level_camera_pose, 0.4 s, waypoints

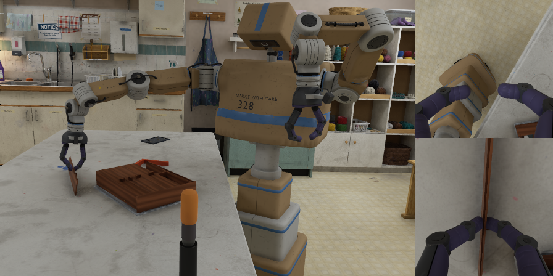R -510 449 1361, -10 99 -5, 89 11 43, 0, tips 0 -7 145, 0 7 146. L 273 225 968, 5 100 -1, -87 4 -49, 32, tips 0 25 131, 0 -24 131. Base. Camera 506, 1 23 97, 100 -3 0
R372612590490599495589511543000t500500500i500500500 L568556492505600499413504451032t500500500i500500500 B500500500

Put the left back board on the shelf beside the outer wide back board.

R376601592t500525485i500461470 L556555498486598515418497443026t500497499i500504499
